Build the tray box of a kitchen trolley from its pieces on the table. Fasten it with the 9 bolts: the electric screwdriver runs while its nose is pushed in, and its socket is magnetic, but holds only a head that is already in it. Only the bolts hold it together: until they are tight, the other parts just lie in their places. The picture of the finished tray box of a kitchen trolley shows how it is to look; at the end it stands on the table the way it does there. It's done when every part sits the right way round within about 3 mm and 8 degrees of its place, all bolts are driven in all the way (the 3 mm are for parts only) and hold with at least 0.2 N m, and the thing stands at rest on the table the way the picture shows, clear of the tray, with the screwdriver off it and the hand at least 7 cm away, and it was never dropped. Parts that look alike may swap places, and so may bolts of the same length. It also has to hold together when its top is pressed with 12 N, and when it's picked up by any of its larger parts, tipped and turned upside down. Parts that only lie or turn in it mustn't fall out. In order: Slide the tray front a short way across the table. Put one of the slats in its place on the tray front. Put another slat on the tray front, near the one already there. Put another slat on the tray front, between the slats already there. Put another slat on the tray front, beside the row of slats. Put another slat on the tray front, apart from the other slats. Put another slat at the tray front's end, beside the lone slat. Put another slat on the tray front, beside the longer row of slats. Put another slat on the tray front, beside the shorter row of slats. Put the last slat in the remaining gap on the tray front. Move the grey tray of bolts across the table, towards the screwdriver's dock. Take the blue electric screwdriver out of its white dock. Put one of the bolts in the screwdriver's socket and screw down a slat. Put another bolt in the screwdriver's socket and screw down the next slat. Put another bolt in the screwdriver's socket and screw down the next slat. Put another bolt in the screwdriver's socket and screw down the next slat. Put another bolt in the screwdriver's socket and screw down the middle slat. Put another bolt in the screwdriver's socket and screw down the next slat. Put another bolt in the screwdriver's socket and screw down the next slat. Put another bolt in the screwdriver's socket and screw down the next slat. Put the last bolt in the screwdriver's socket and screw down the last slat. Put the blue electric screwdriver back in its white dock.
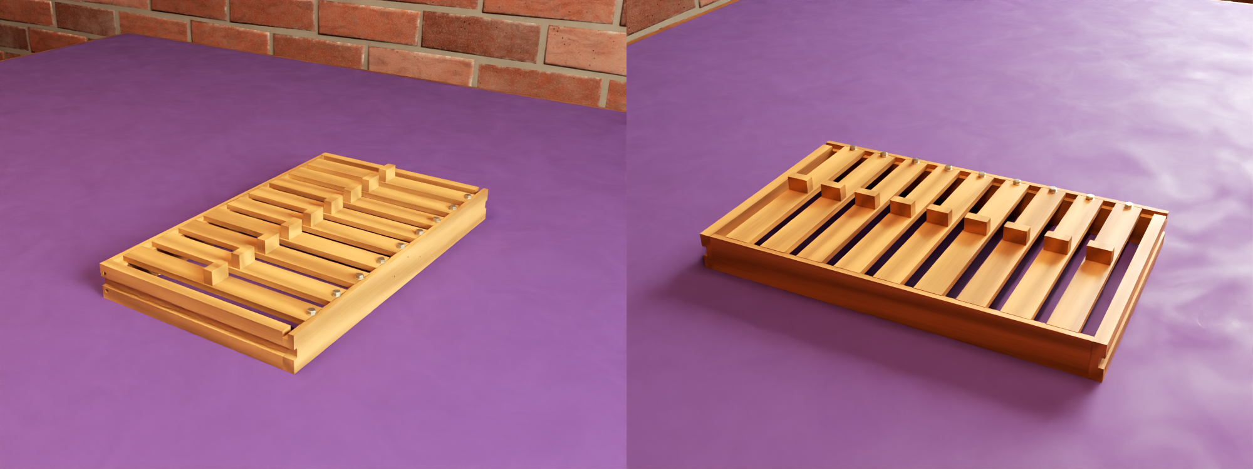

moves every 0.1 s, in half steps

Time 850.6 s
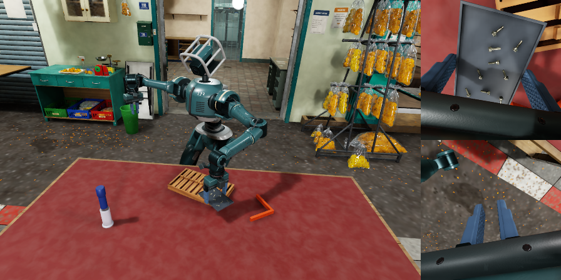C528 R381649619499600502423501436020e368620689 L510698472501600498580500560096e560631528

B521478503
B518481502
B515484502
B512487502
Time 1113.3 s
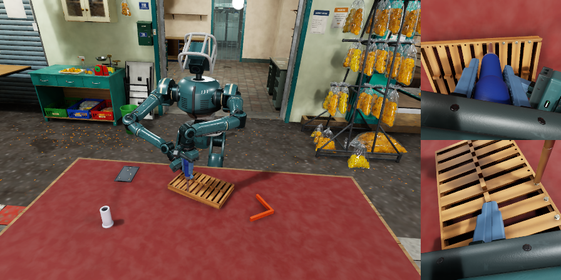C528 R477705527565560454443499418000e383656589 L478681503501600500430501571036e538628546

R499506502 L500478500
R499500502 L500476500
R499494502 L500480500
R499486502 L500488500
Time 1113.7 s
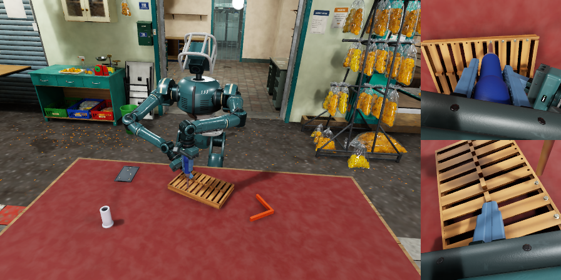C528 R477704527565561454442500418000e383656589 L478677503502600500430501571036e537626546

R491478503503500502500
R474476506508502506514
R451482512517504511509
R427492518525504517500e465440505
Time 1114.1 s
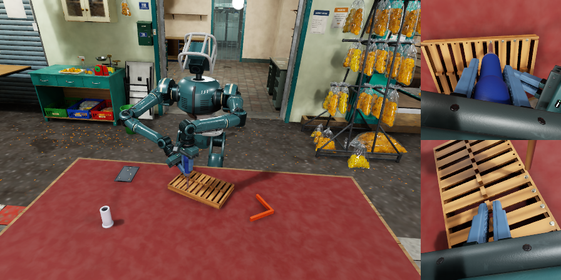C528 R470699528560568459441503420008e379650589 L478677503501600500430501571036e537626546

R408496522529506522500
R397500524532508524500
R393502526534508525500 L498494503500502500500
R392502528532508527500 L492486509500508500500
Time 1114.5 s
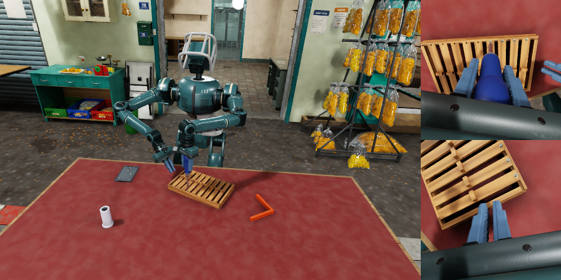C528 R449698533545585473435510425008e371639593 L478676503501600500431501572036e537625546

R392504528533508530500 L481480521500518500500
R393508526533510530500e483464510 L469478535500532500500
R392508528531510529500 L456482547500546500500
R390506529530510530500 L443488558500556500500
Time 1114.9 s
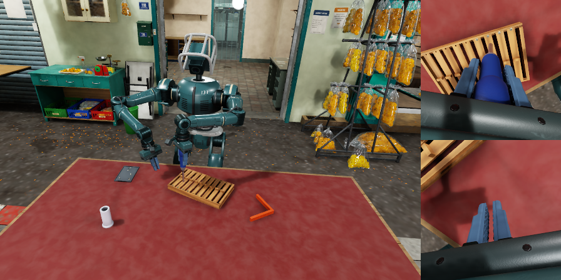C528 R427698538524597492427513432008e366632596 L470672510502600500452501588036e535624546

R388502530529512532500 L434492564500562500500
R387502527526512532500 L435496567500566500500
R388502526526512532500 L434500569502566501500
R394506524526512532500 L429500568502566501500
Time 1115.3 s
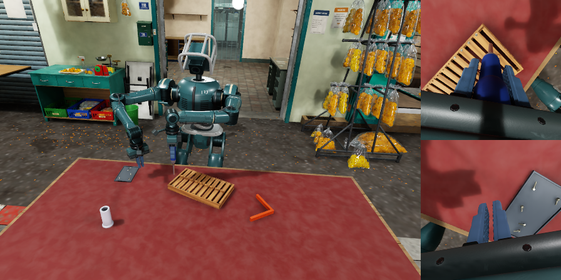C528 R404698543502599510419508441008e364628599 L456672524501600500499500600036e527624546

R405518522521510529500e503490495 L432502565500562500500
R420532518518508524500 L441504559500554500500
R445538513513504516500 L458506544500540500500
R471542507508502510500 L474506528502528501500
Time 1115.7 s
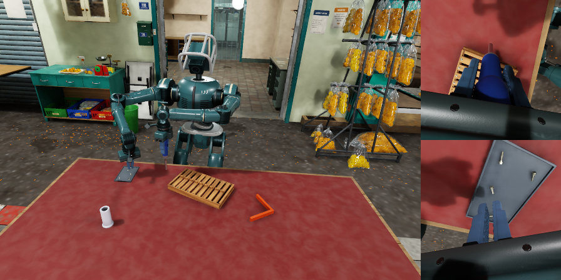C528 R390705546488597523416502446008e365628598 L444673534501600499535501594036e517624548

R487534501 L488502514502516501500
R497522501 L497500505
R499512502 L499498502
R500504500
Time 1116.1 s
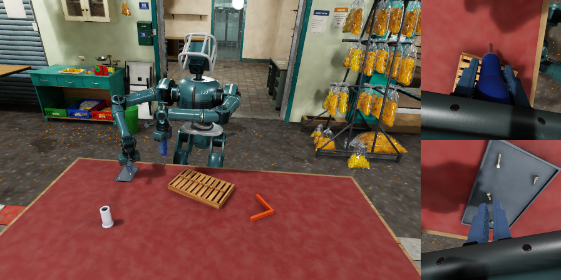C528 R390709546487596523416501446008e366631597 L443674535501600500539500592036e516624549

hold
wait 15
R500502500
R500506500
R500510500
